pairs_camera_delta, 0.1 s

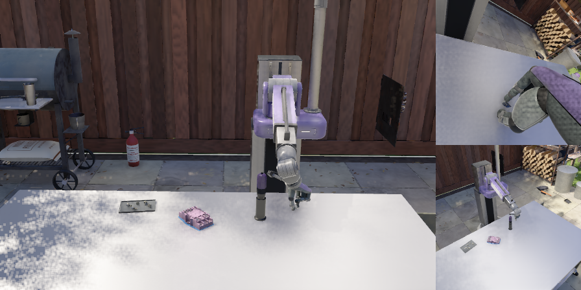R 322 252 1790, -3 95 31, 69 -20 70, 4, tips 15 31 122, 16 64 123, 6 36 87, -8 32 78, -18 32 71. Base. Camera 877, 0 -94 -35

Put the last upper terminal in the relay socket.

position x=+1 y=-5 z=+0 grip=+1 thumb thumb_x=+0 thumb_y=+1 thumb_z=+0 index index_x=+0 index_y=-1 index_z=+0 middle middle_x=+0 middle_y=+0 middle_z=+0 ring ring_x=+0 ring_y=+0 ring_z=+0 little little_x=+0 little_y=+0 little_z=+0 | base forward=+0 left=+0 turn_left=+0.0
